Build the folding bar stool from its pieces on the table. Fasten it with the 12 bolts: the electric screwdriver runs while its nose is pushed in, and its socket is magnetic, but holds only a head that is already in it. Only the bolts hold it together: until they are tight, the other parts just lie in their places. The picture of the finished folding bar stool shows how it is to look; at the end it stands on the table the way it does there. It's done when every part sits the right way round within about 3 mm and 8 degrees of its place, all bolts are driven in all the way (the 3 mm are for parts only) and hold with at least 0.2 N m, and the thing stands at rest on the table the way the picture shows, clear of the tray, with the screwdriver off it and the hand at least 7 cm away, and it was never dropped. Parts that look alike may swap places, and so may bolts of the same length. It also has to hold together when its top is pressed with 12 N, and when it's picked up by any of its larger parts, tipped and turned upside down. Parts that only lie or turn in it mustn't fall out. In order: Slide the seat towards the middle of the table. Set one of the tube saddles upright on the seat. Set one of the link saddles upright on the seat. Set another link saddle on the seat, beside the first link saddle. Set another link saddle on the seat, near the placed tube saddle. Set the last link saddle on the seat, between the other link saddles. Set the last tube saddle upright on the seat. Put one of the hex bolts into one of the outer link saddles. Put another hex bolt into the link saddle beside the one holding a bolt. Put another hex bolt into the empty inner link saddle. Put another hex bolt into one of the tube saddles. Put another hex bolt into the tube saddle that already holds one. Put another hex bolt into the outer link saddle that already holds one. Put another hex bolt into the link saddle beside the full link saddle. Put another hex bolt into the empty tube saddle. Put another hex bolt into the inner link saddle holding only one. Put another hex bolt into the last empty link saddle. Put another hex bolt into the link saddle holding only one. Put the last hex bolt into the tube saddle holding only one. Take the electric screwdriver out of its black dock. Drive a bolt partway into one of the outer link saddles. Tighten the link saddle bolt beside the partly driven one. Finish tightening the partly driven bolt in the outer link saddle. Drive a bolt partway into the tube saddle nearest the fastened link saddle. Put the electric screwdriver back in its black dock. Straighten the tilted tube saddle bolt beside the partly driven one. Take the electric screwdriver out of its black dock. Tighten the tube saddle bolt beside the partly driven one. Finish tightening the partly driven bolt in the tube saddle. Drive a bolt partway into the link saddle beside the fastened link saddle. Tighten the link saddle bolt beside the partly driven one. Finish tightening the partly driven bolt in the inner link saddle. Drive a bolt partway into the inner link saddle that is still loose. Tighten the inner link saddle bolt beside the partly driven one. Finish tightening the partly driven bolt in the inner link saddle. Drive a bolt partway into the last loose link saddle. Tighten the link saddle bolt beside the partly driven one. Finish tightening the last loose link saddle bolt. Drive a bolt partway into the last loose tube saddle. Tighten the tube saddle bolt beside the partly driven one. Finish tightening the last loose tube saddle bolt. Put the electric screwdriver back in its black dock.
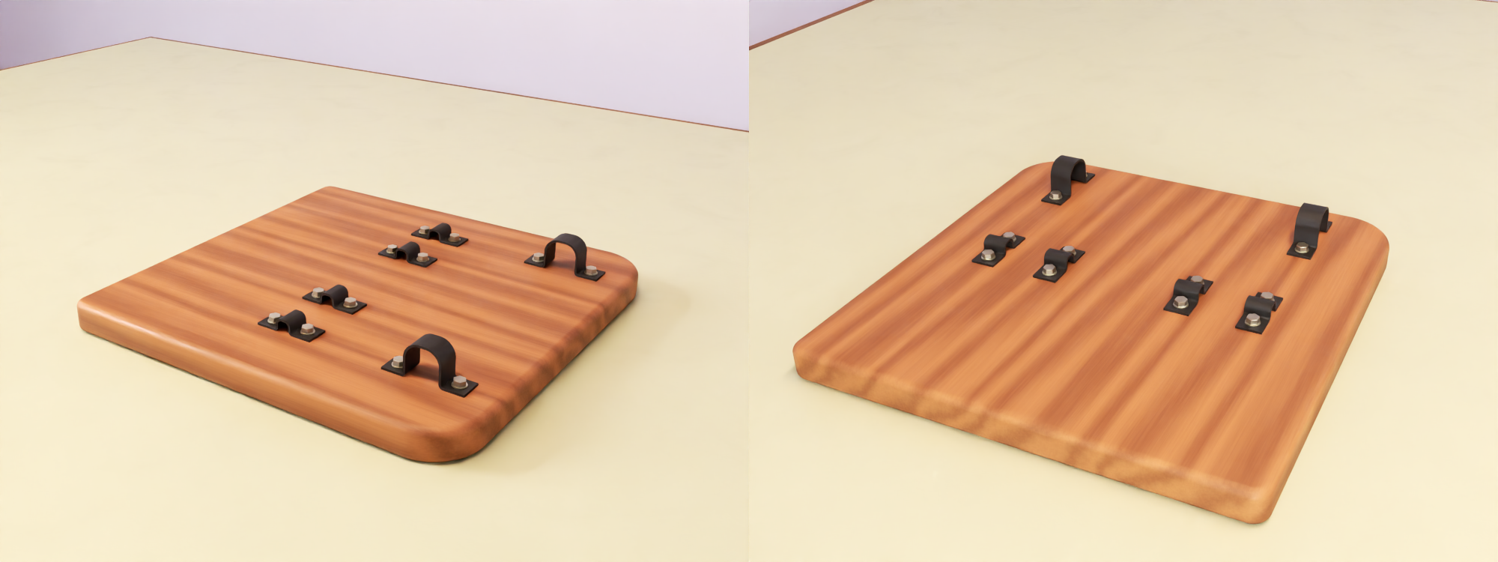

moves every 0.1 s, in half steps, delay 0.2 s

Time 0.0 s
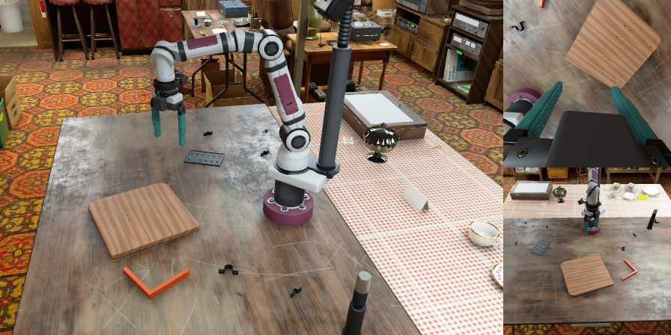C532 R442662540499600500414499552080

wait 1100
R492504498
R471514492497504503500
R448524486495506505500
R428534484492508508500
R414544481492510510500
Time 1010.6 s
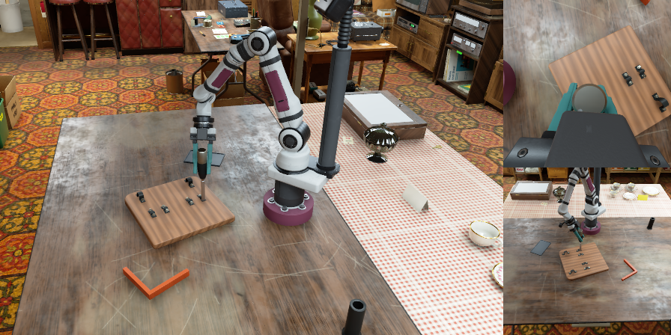C532 R463703559499587450400500502032

R500506500
hold
hold
hold
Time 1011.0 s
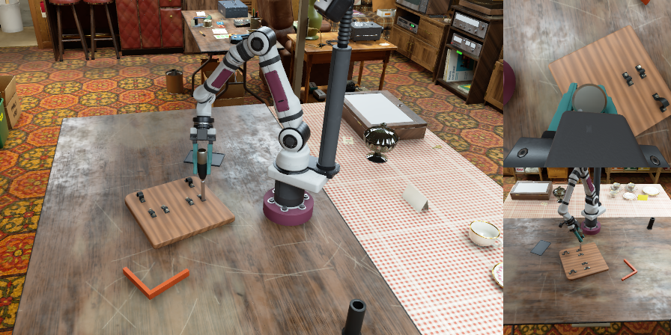C532 R463703559499587450400500501032

hold
R500506498
hold
hold
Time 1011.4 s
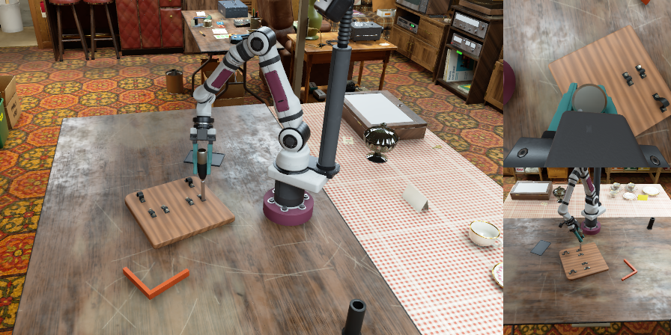C532 R463703559499587450400500502032

R500504500
hold
hold
hold
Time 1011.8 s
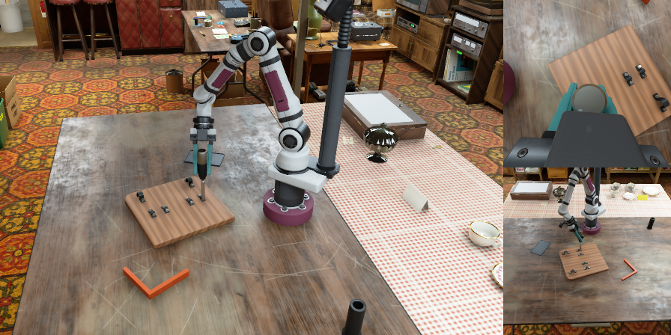C532 R463703559499587450400500502032

hold
hold
hold
hold
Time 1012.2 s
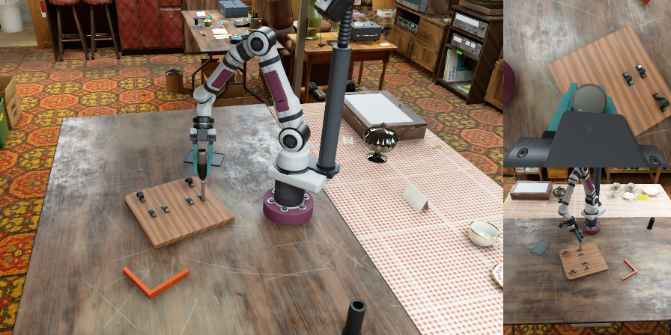C532 R463703559499587450400500502032

hold
hold
hold
hold
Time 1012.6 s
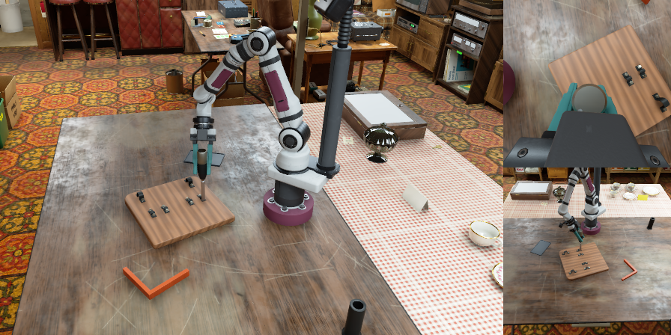C532 R463703559499587450400500502032

hold
hold
hold
hold
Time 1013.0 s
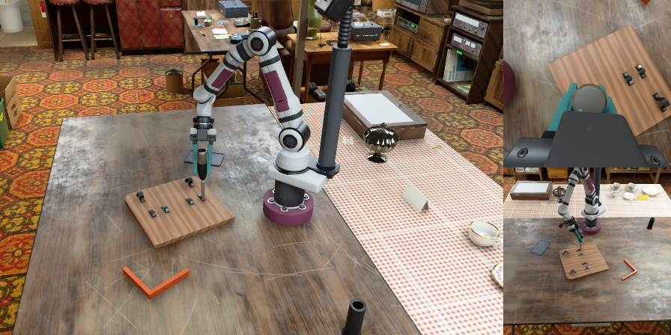C532 R463703559499587450400500502032

hold
hold
hold
hold
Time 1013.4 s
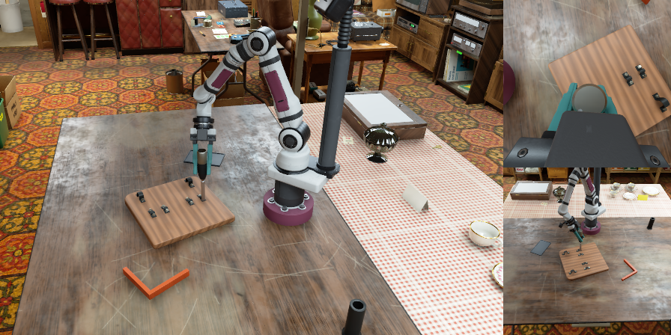C532 R463703559499587450400500502032

hold
hold
hold
hold
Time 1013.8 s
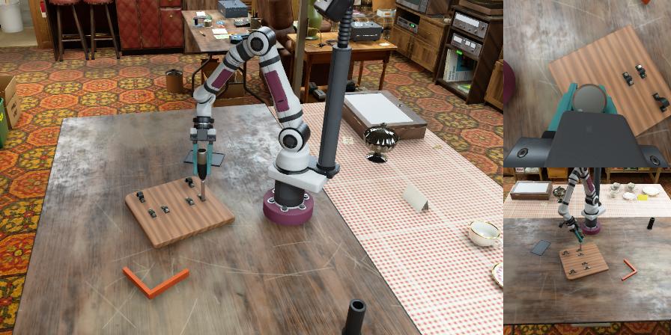C532 R463703559499587450400500502032

hold
hold
hold
hold
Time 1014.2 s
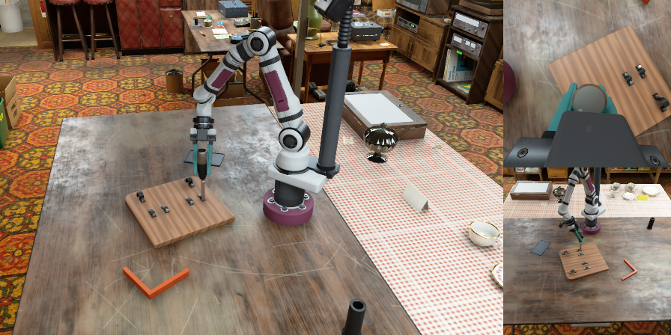C532 R463703559499587450400500502032

hold
hold
hold
hold
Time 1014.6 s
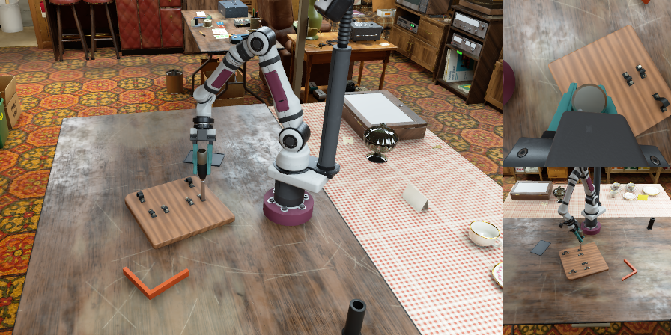C532 R463703559499587450400500502032

hold
hold
hold
hold
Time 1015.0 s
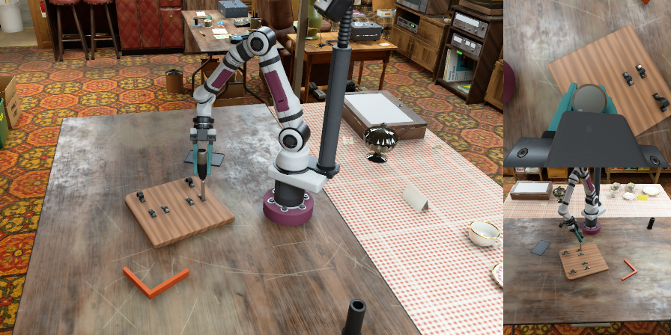C532 R463703559499587450400500502032

hold
hold
hold
hold
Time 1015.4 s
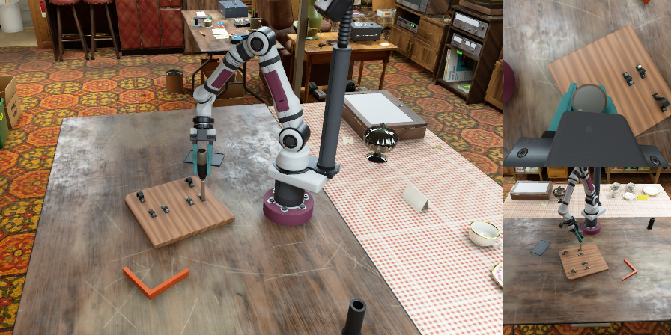C532 R463703559499587450400500502032

hold
hold
hold
hold
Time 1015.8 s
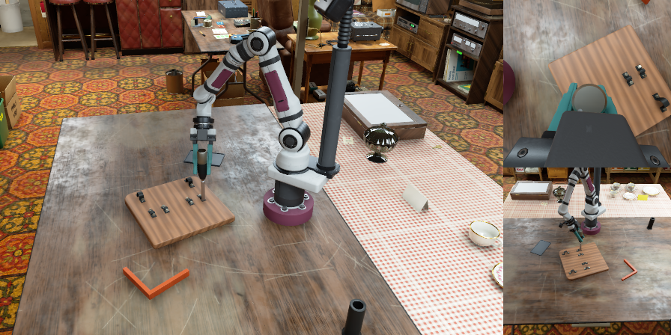C532 R463703559499587450400500502032

hold
hold
hold
hold
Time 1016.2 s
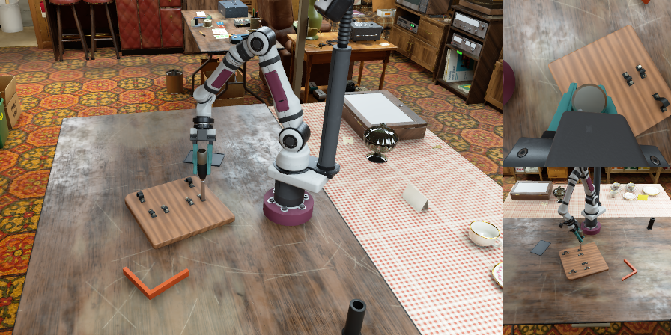C532 R463703559499587450400500502032

hold
hold
hold
hold
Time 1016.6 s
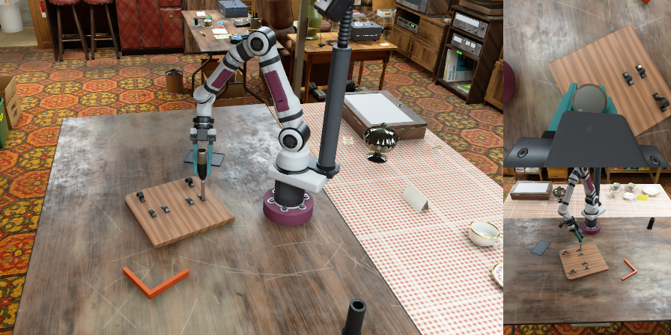C532 R463703559499587450400500502032

hold
hold
hold
hold
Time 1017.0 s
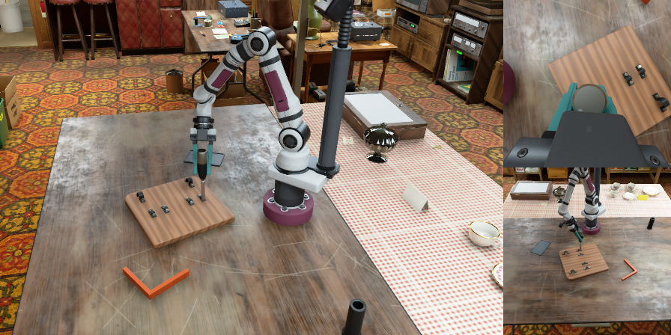C532 R463703559499587450400500502032

hold
hold
hold
hold
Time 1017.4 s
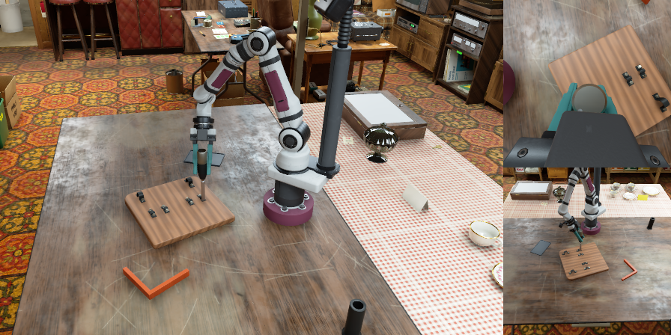C532 R463703559499587450400500502032

hold
hold
hold
hold
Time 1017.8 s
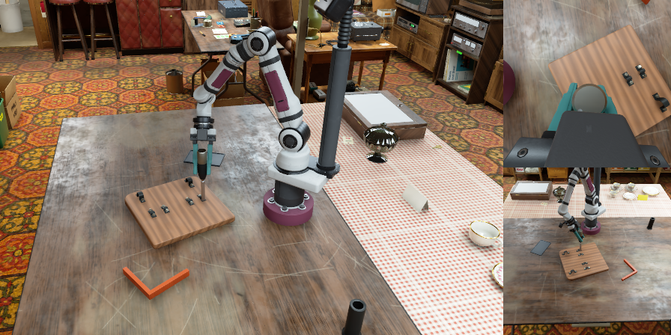C532 R463703559499587450400500502032

hold
hold
hold
hold
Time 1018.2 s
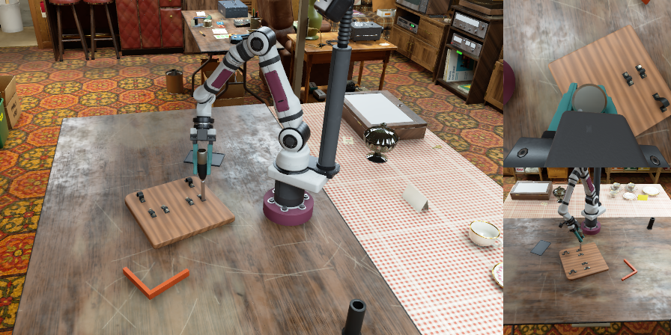C532 R463703559499587450400500502032

hold
hold
hold
hold
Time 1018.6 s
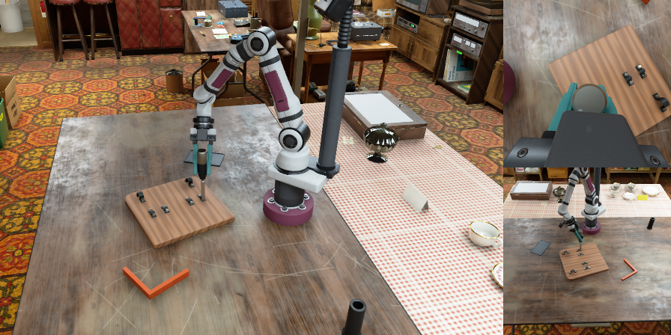C532 R463703559499587450400500502032

hold
hold
hold
hold
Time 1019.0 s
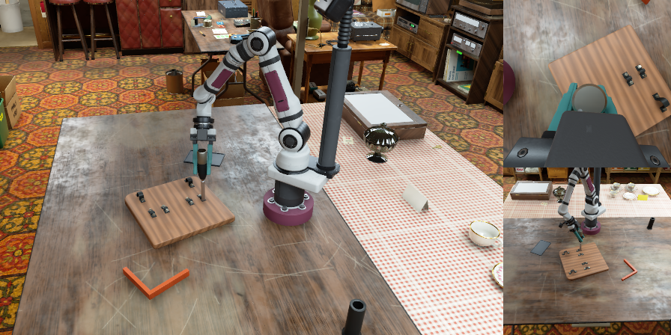C532 R463703559499587450400500502032

hold
hold
hold
hold
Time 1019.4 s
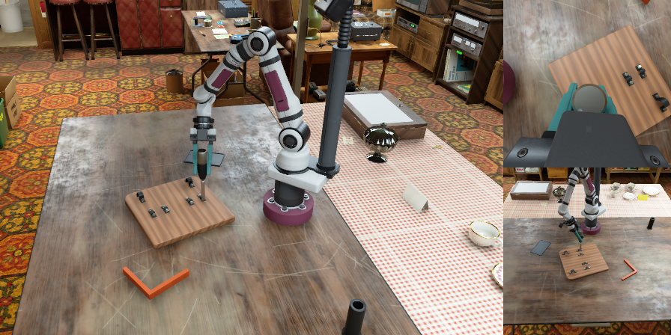C532 R463703559499587450400500502032

hold
hold
hold
hold
